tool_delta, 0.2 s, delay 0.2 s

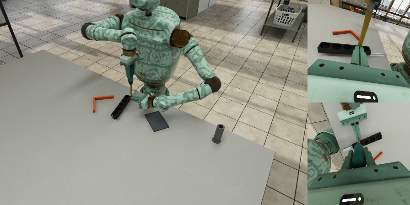R -111 614 998, 1 100 0, -50 1 -87, 32. L -103 783 995, -86 22 47, 48 0 88, 2. Base. Camera 866, 2 63 77, 100 -3 0

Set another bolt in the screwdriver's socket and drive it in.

R500499499501501463490 L500500500500500500499
